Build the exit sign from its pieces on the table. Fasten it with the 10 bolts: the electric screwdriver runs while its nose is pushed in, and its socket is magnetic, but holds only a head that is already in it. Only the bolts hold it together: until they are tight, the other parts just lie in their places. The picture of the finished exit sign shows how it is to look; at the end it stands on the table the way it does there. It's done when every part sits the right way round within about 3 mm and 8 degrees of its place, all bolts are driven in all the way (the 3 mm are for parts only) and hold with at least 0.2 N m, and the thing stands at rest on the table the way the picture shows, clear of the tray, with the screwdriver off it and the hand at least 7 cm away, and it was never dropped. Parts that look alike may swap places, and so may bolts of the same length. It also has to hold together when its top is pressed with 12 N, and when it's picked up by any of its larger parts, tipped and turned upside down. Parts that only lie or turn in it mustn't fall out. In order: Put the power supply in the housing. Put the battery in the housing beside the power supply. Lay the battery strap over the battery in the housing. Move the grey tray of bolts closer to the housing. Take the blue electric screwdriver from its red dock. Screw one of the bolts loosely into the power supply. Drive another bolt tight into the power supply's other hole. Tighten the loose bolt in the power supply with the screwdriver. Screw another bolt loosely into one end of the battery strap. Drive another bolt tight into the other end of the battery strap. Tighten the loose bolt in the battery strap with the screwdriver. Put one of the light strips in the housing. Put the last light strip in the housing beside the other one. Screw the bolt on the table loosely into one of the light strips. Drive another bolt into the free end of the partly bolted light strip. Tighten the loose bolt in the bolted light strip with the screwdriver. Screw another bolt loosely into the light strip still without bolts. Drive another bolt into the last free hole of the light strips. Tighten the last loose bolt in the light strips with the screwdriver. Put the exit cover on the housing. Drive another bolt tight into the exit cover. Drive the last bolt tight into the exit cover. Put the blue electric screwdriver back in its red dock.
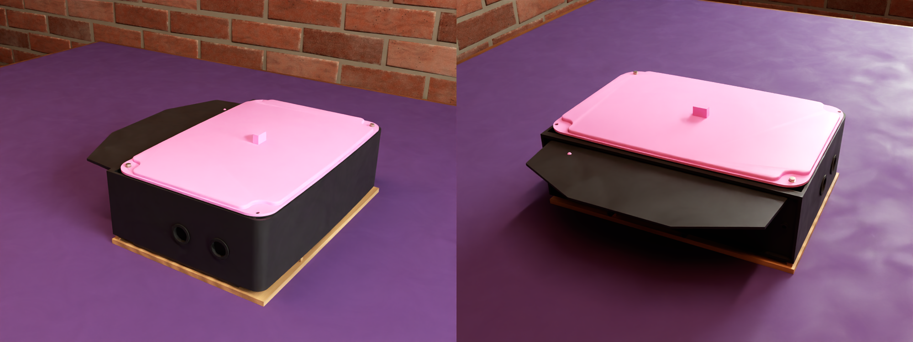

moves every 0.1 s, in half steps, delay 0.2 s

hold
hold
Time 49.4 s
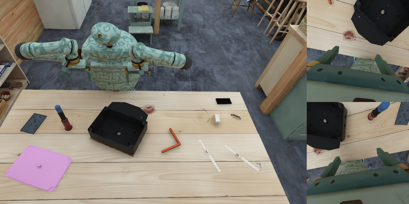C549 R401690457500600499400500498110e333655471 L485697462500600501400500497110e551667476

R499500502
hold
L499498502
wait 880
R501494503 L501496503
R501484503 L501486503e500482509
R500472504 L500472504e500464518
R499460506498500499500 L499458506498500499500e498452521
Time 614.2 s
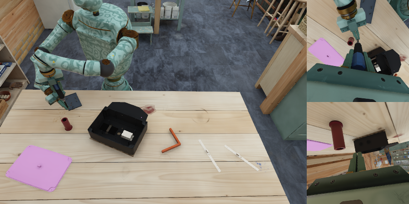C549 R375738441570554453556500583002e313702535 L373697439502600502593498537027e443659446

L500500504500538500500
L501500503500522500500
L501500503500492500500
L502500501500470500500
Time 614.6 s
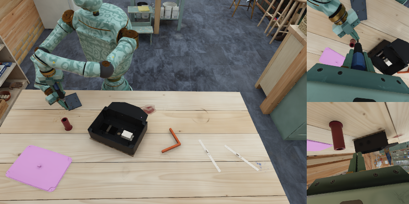C549 R375738441570554453556500583002e313702535 L373697440502600501600498510027e442661447

L503500499500462500500
L503500499500462500500
L502500501500460500500
L502498501500460500500e504496500
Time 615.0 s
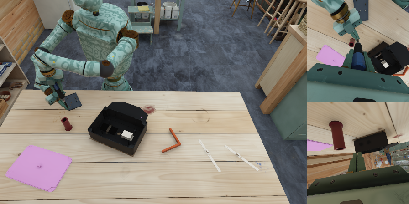C549 R375738441570554453556500583002e313702535 L373697440502600502595498530027e443658446

L504498502500462500500
R501496503 L504500502500462500500
L502500501500462500500
L500498500500462500500
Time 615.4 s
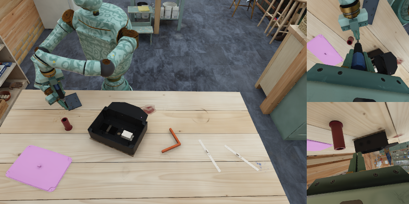C549 R375738441570553453556500583002e313702535 L374697439501600503582498557027e445657446

L501498503500462500500
L502496501499462502500
L502496501499462502500
L502496501500462500500
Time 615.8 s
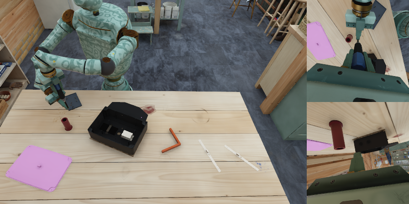C549 R375738441570553453556500583000e313702535 L374698439501600503559497581027e446654446

L502496501500462500500
L502498501499470502500
L502498501500484500500
hold
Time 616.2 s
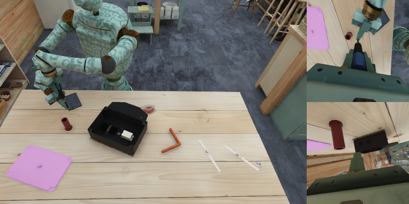C549 R375738441570553453556500583000e313702535 L375697439500600504535496594027e447652446

hold
hold
hold
hold
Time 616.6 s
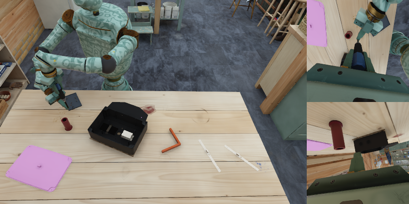C549 R375738441570553453556500583000e313702535 L375698438500600504533496594026e447651446

hold
hold
hold
hold
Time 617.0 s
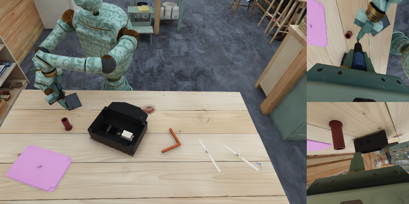C549 R375738441570553453556500583000e313702535 L375698439500600503533497594027e447652446

hold
hold
hold
hold
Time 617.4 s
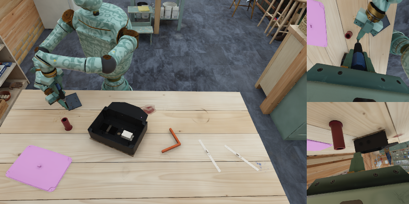C549 R375738441570553453556500583000e313702535 L375697438500600504533496594027e447651446

hold
hold
hold
hold
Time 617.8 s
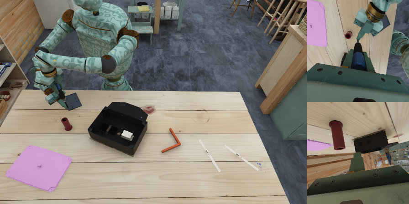C549 R375738441570553453556500583000e313702535 L375697438500600504533496594027e447651446

hold
hold
hold
hold
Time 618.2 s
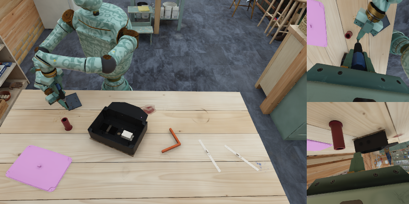C549 R375738441570553453556500583000e313702535 L375698439500600503533497594027e447651446

hold
hold
hold
hold
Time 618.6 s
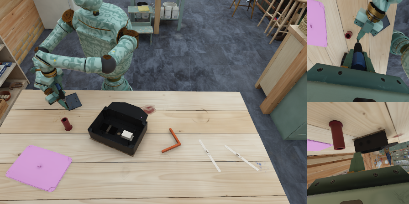C549 R375738441570553453556500583000e313702535 L375697438500600504533497594027e447651446

hold
hold
hold
hold
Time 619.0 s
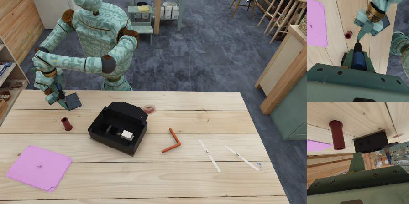C549 R375738441570553453556500583000e313702535 L375697438500600503533497594027e447651446

hold
hold
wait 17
R500498500500500500515
R500498500500500500507
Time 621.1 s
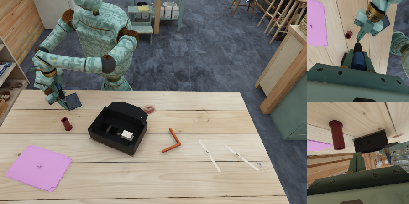C549 R375738441570553453556500583003e313702535 L375697438500600503533497594027e447651446

L501496503
L501488503
R501498503500500500497 L504482502
R491494509 L521482495500490500500
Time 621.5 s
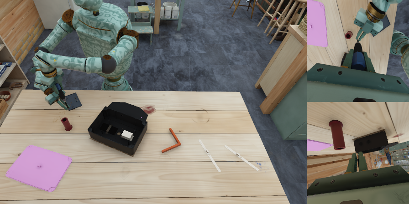C549 R375738441570553453556500583008e313702535 L375697439500600503533497594027e447651446

R479488516499500502507 L541486485501478498500
R461480530496496507500 L568496475498466495500
R448474543492490516506 L583508472499456497500
R433480559485480531500 L588516470498452499500
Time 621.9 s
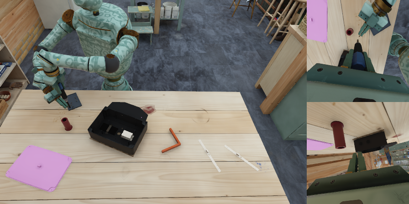C549 R370735444570554453555502584008e309700539 L383695435500600503518497598027e455648444

R424488569481468544500 L592520467498450499500
R418490576481462548500 L590520466500450500500
R417490577481458548503 L590518466501452498500
R416490577481456548500 L590516466499452497500
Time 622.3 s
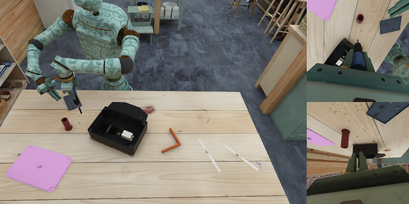C549 R354732459561568459533526591010e298693550 L403700428499600502481498598027e474649443

R414490576483454548500 L587512467498452499500
R415490578489452546500 L587516465498452499500
R416488579491448545504 L585522464498452499500
R415490578492446543500 L573540469498458499500
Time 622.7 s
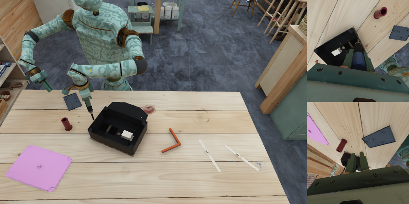C549 R334730478544584469483542589017e291684563 L425704418500600500443499582027e491651445

R414490576494446539500 L555558478498468499500
R414492576497446538500 L532560489500482500500
R413492577501444538504 L512550499
R413486577505442536500 L501526503
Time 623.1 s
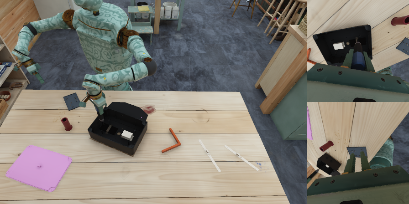C549 R315728495527594479438534571021e287677575 L435717414499600500427499568027e499656447

R413482577506440534500 L499506502
R414482580508440533500
R416482581512442530503
R432486567511452523500
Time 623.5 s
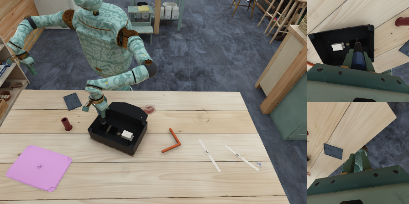C549 R296724512509599492408511537024e287671586 L435719414499600500427500569027e500658447

R452490548510464516500
R473494527506480510500
hold
hold
